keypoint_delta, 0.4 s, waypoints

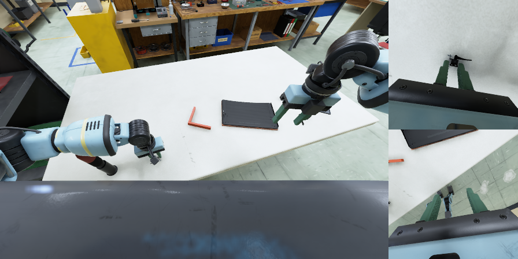R 308 340 267, 0 100 0, 99 0 -10, 59. L -181 584 239, 4 100 0, -95 4 -32, 21. Base. Head 0 56. Camera 1362, 0 83 56, 100 0 0

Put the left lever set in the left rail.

R500500500500500500500500500 L500499500507499502493499498 B500500500
